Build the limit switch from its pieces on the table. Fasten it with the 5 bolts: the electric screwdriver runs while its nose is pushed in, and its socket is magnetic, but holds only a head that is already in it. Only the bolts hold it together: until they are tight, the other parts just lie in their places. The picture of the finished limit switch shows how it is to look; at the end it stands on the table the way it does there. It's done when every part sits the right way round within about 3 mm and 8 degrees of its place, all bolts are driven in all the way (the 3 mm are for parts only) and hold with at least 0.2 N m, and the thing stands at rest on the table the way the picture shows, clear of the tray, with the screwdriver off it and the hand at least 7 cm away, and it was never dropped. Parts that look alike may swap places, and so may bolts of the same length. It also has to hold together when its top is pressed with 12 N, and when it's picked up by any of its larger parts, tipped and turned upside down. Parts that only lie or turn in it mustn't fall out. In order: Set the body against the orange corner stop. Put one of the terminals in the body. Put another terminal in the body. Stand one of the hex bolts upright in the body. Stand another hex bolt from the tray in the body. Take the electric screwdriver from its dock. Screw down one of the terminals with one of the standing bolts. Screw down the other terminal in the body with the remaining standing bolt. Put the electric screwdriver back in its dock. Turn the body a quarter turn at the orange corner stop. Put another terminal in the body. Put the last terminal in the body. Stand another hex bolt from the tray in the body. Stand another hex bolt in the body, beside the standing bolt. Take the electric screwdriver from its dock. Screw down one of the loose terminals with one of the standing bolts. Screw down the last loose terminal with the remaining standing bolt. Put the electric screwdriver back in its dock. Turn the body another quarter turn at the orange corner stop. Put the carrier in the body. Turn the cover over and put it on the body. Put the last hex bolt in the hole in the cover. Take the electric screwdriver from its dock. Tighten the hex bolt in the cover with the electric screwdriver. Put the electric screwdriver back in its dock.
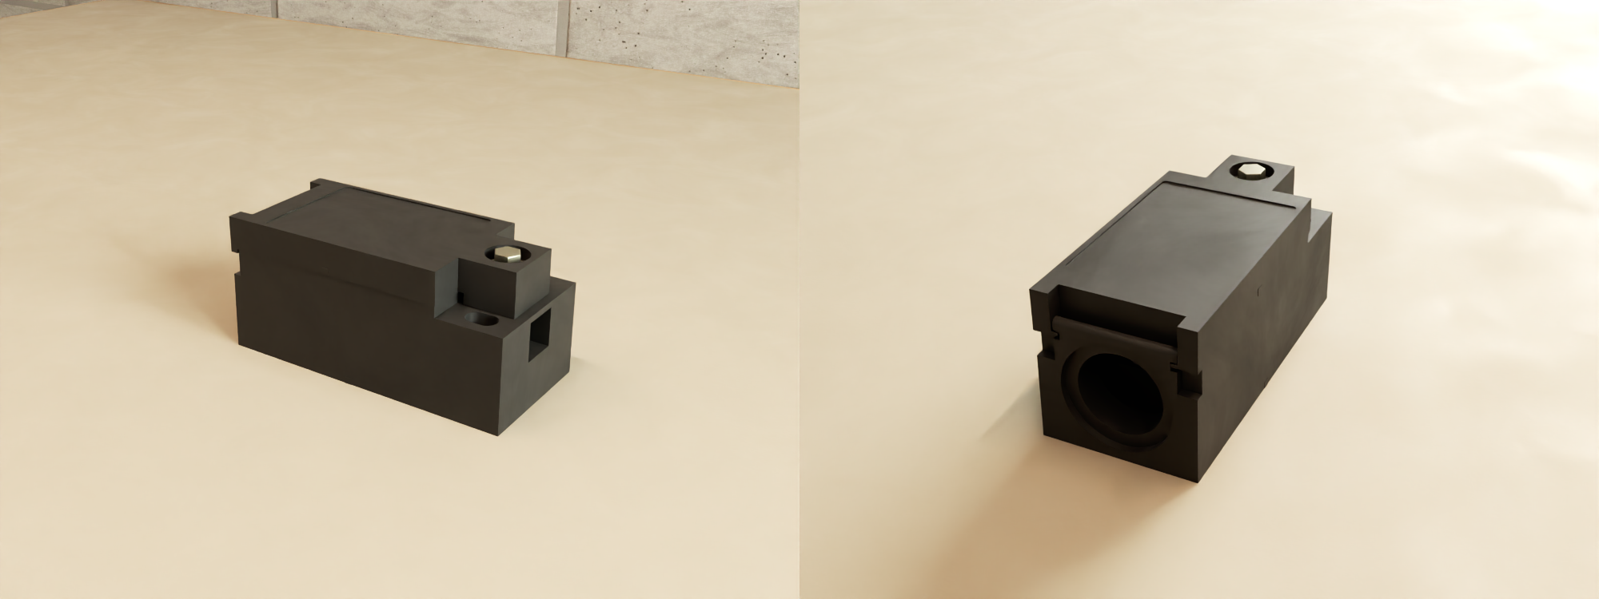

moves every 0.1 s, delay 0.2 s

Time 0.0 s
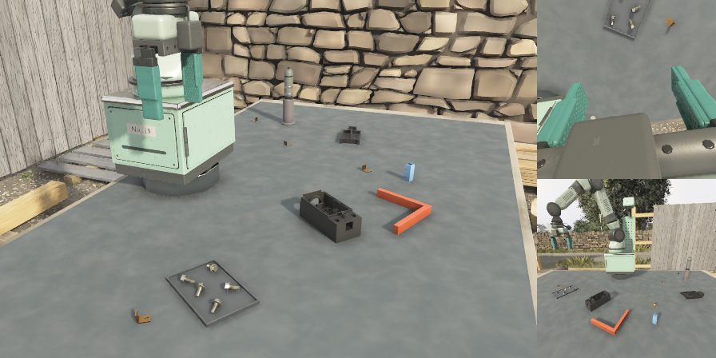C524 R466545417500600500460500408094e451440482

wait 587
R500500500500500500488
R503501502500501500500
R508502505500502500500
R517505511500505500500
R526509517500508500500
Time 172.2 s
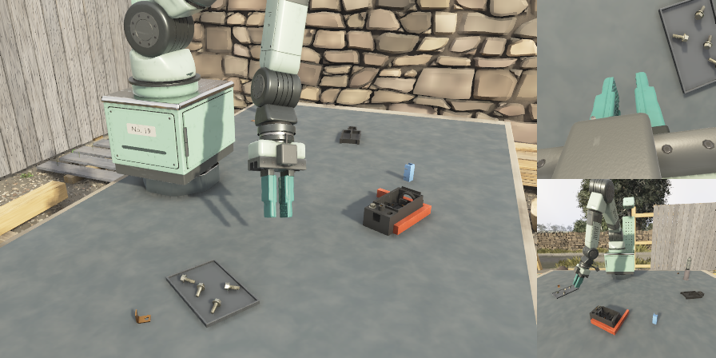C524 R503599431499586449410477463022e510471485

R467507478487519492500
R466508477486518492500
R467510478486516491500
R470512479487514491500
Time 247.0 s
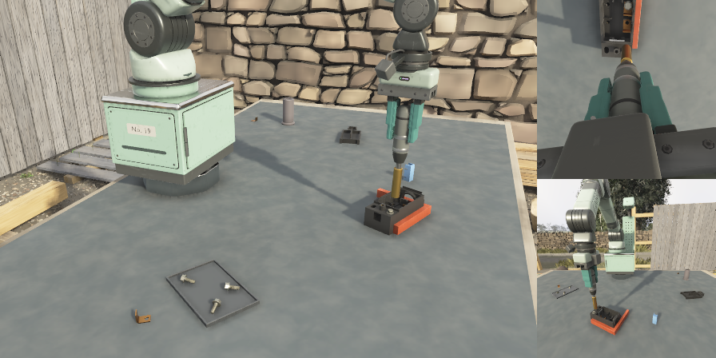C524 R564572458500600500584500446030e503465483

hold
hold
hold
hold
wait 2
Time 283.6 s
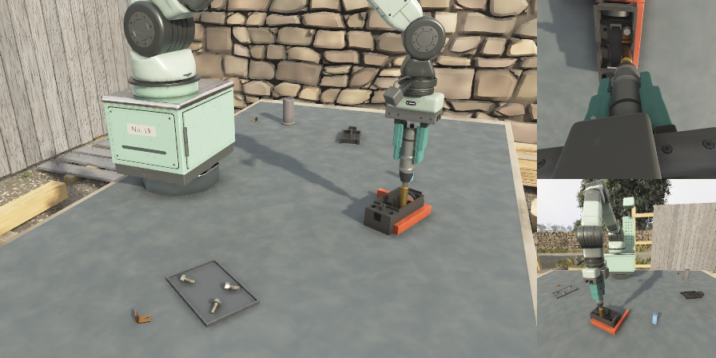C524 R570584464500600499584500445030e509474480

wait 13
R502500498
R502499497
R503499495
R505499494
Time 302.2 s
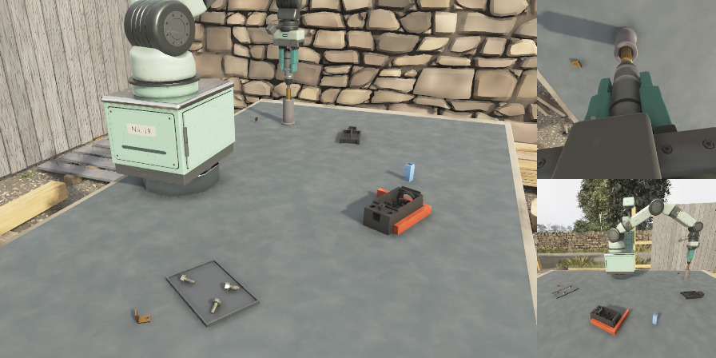C524 R520575648500600500584500445030e492480580

R500520500
R499512500
R500506500
R500503500
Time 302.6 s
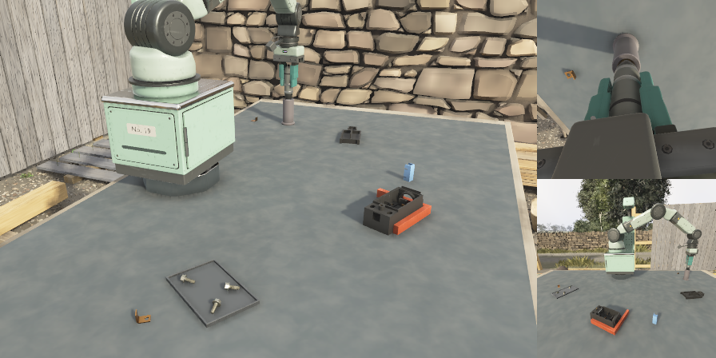C524 R520586648500600500584500445030e493486583

R500502500
R500503500
R501504500500500500528
hold
hold
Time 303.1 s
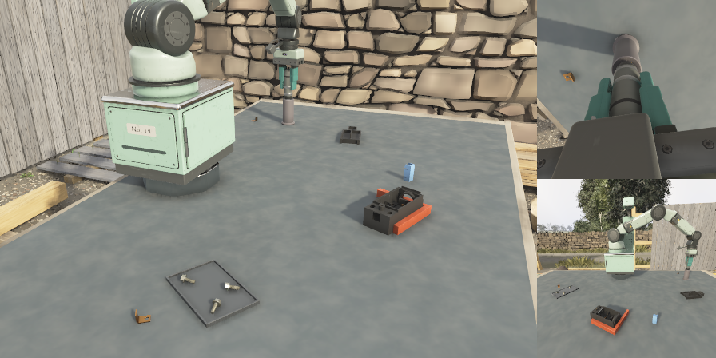C524 R520588648501600500584500445030e493487583

hold
hold
hold
hold
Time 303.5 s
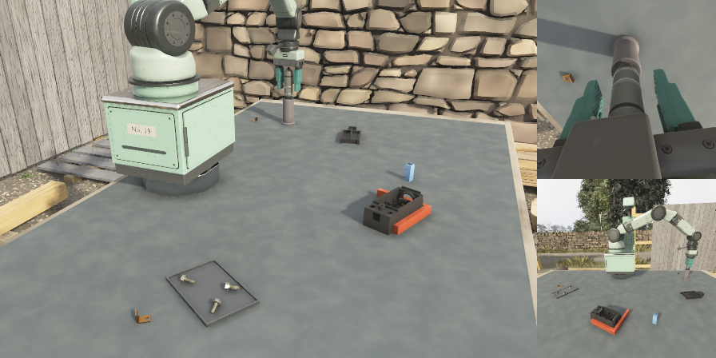C524 R520589648500600500584500445058e494488584

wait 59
R500499500
R500494500
R500488499
R500481500
R500477500
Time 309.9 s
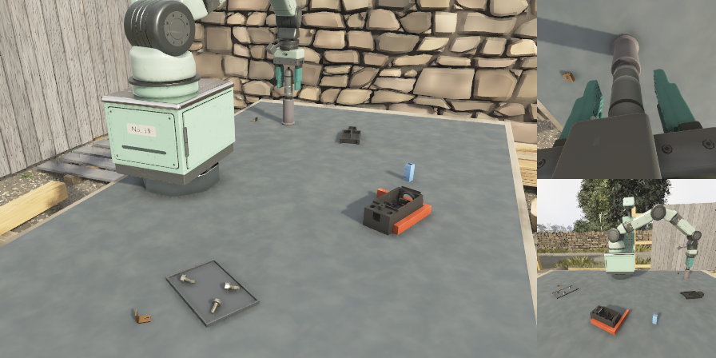C524 R520587648501600500584500445058e494487583

R500475501
R499475501
R499475501
R500476500
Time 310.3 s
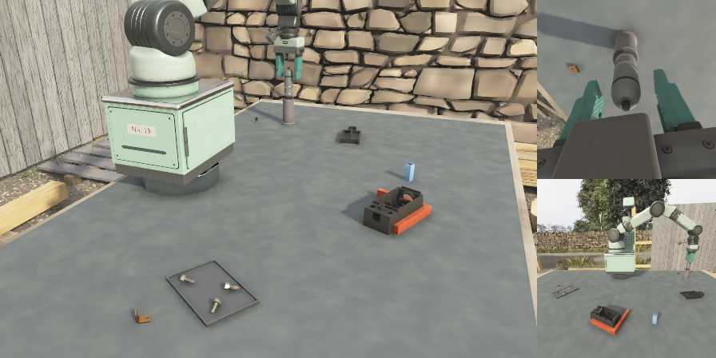C524 R520577648501600500584500445058e492482581

R502478495
R503481488
R507488474500501500500
R511495462500502500524
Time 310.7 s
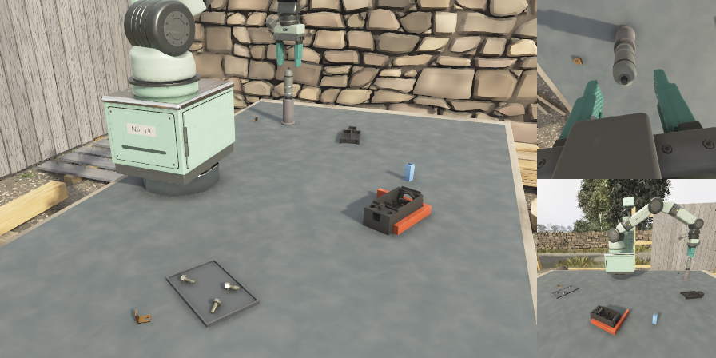C524 R520567647501600500584500445058e491477579

R513498453500502500500
R513501451500502500500
R514503449
R513504449500502501500
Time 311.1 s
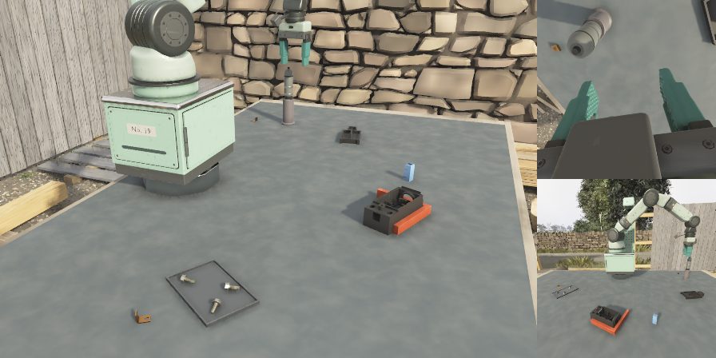C524 R525565630501600501582500443077e492467568

R513504449
R514505450499502500500
R514506450
R514507447500502500500
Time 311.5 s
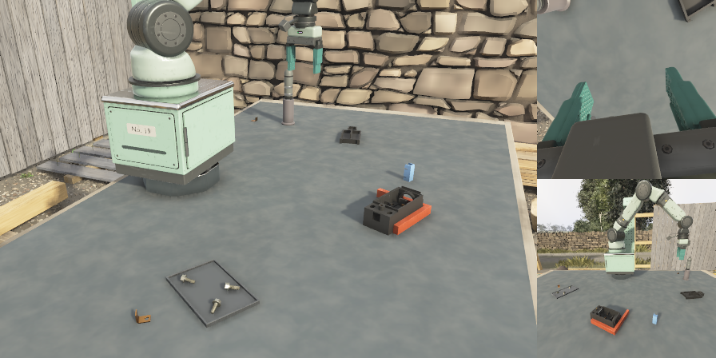C524 R530567608500600501581500441082e494459555

R513507448500502500500
R514507448499502500500
R514508450499502500500
R513508451500502500500
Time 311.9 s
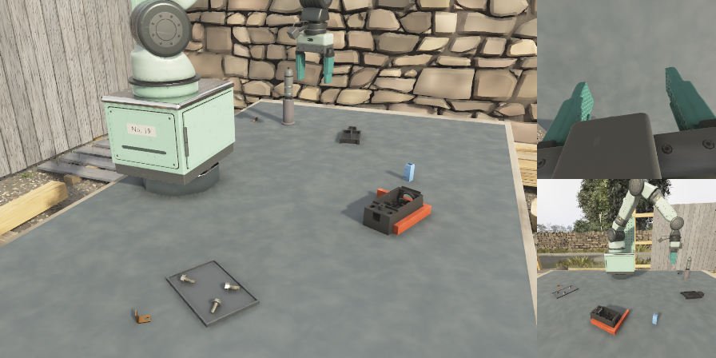C524 R536570585501600501579500439082e496455544

R513508448500502500500
R513508450500502500500
R514509449500502500500
R514510449499502500500
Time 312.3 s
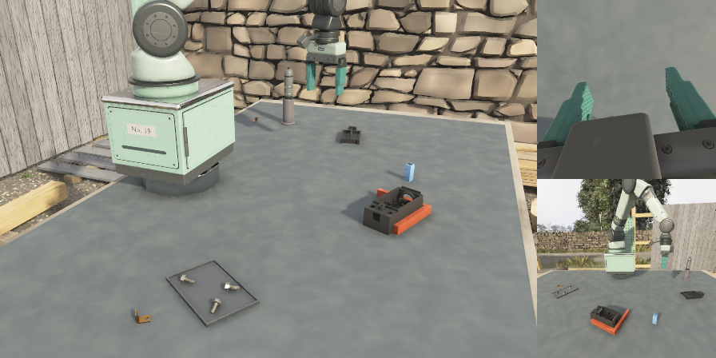C524 R542573564501600501577500436082e498453533

R515510451499502500500
R514510450500502500500
R514510448500502500500
R514509450500502500500
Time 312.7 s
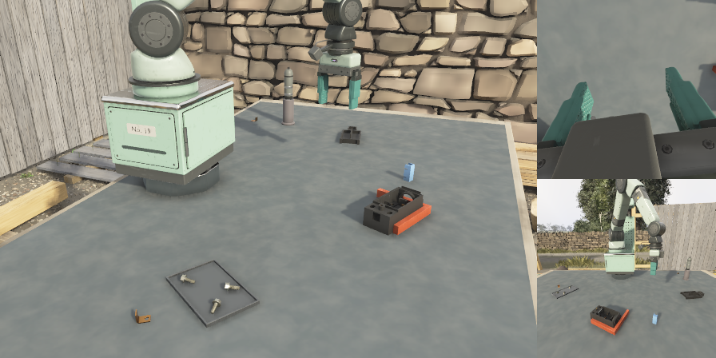C524 R547577545500600500576500435082e502454522

R514509452
R513511451500502500500
R513511451
R513511450499502499500
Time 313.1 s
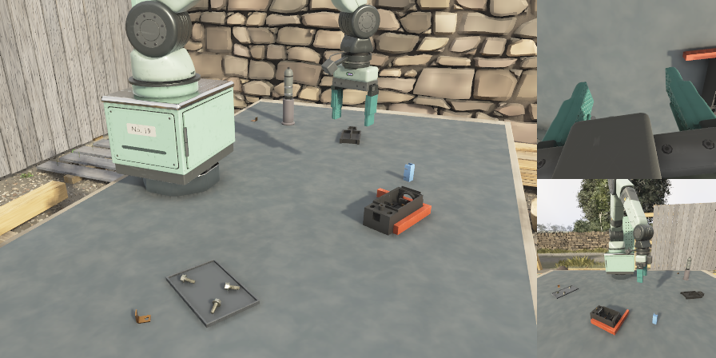C524 R554582520500600501574501432082e505458509

R514512449499502499500
R513512451500502500500
R513513452500502500500
R513515450500502500500
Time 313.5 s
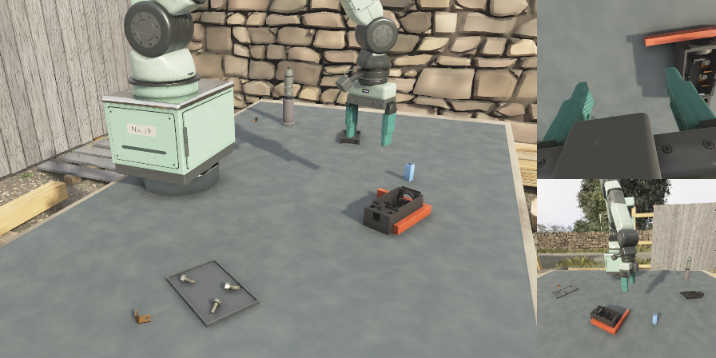C524 R559587499500600501572500430082e508463497

R513516451499502500500
R512517453499502500500
R511518461
R508519471500501499500
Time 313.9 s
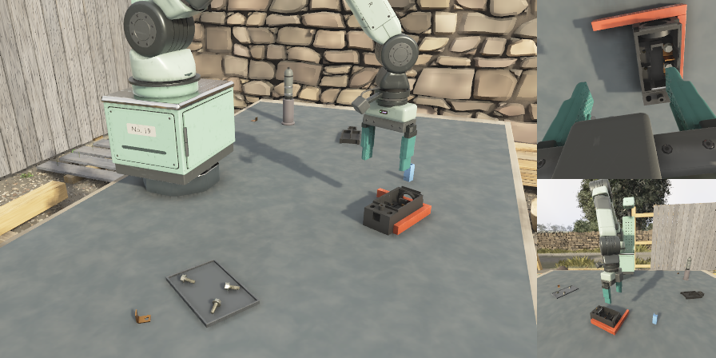C524 R564593478500600500570500428082e511472484

R504517485
R501515494
R500508499
R500503500
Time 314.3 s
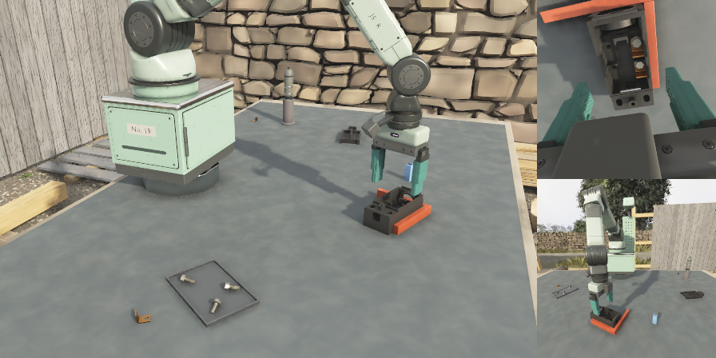C524 R567601467501600501569500427082e513481477

hold
hold
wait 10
R500504500
R500509500
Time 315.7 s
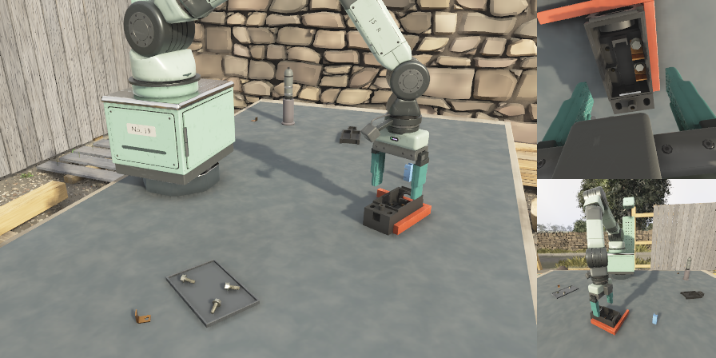C524 R567602467501600500569500427082e513483477

R500514500500500501500
R500516500
R500515500
R500513500
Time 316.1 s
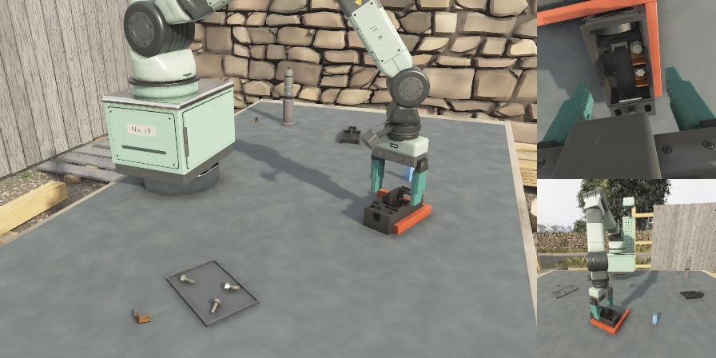C524 R567607467500600500569500427082e515485476

R500511500
R500509500
R500506499
hold
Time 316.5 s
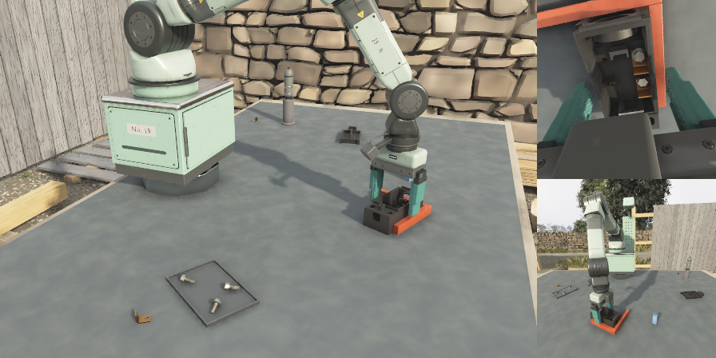C524 R567612467500600500569500427082e517490476

R500501500
R500500500500501500460
R500500500500501500460
R500500500500500500460
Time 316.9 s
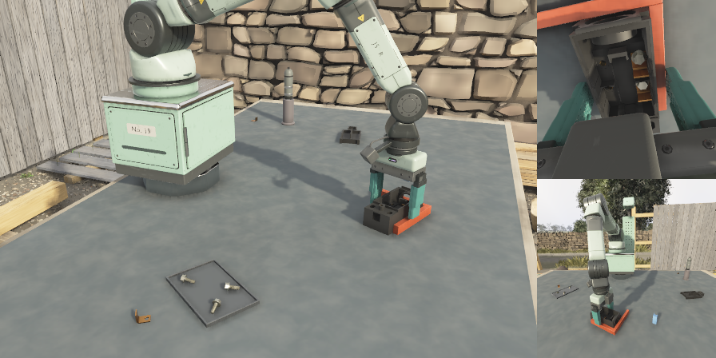C524 R567613467500600500569500427082e517491476

hold
R500500500500500500460
R500500499500500500490
R500500499500500500490
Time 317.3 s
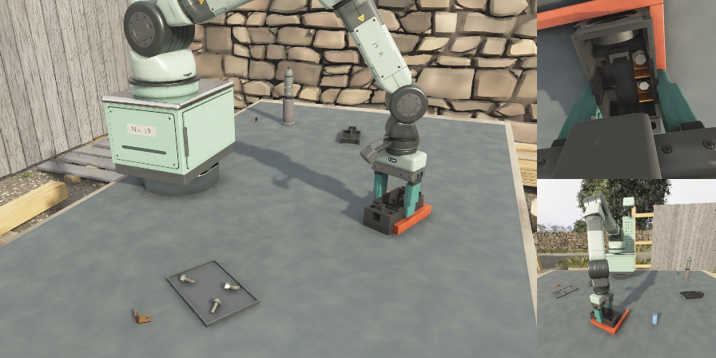C524 R567613467500600500568500427060e517491476

R500500500500500500490
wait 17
R500497500
R500492500
R500484500
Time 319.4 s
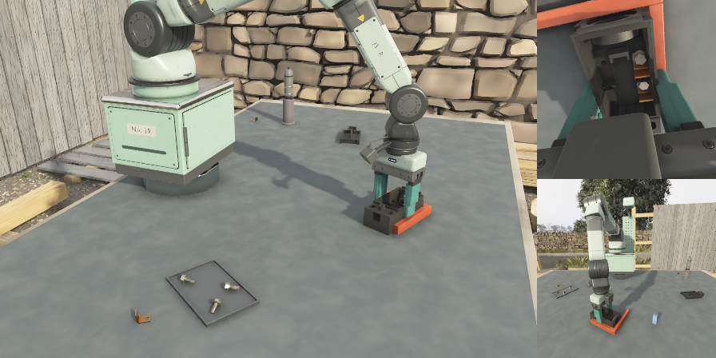C524 R567613467500600500568500427060e517491476

R500478500
R500475501500504500500
R499475503500511500500
R499476506500519500500
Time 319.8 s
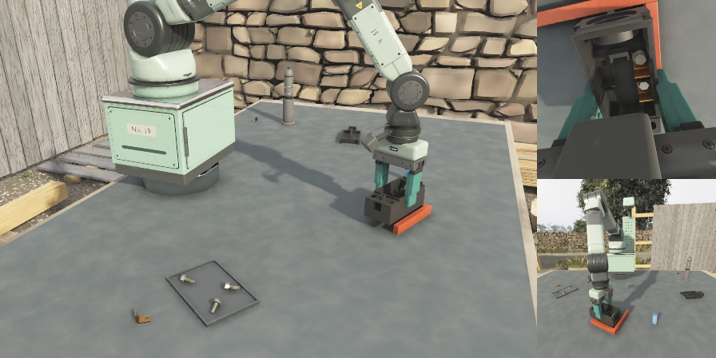C524 R567606467500600500568500427060e515486476

R498479509500529500500
R497485511500536500500
R497492512500538500500
R497499512500539501500
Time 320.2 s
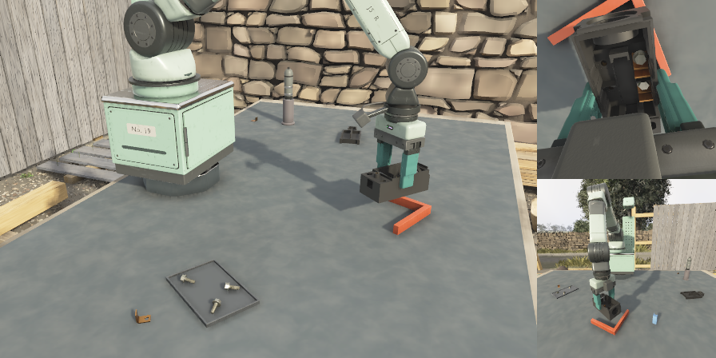C524 R566597470500600500539500408060e513478481

R497505513500540501500
R497511512500539500500
R497516512500538500500
R498520511500536500500
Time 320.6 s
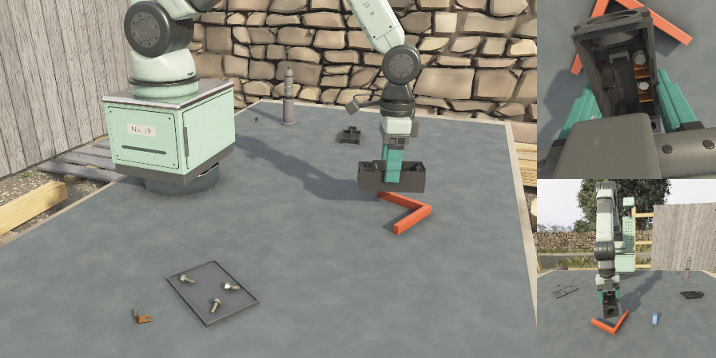C524 R565597476500600500481500402060e515476490

R498524510500531500500
R498523508500525500500
R499518505500516500500
R500510503500508500500
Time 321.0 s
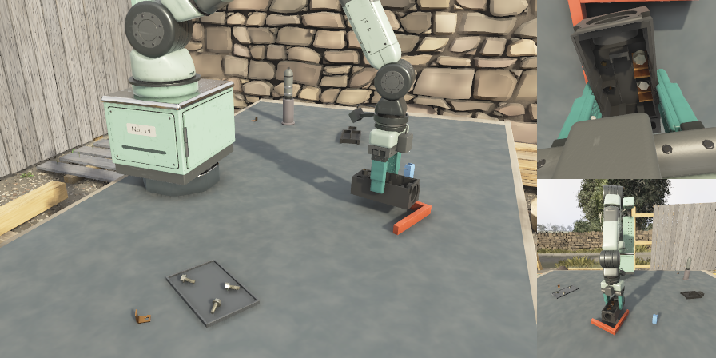C524 R564607481500600500436500424060e520480497

R500504501
R500500500500501500500
hold
hold
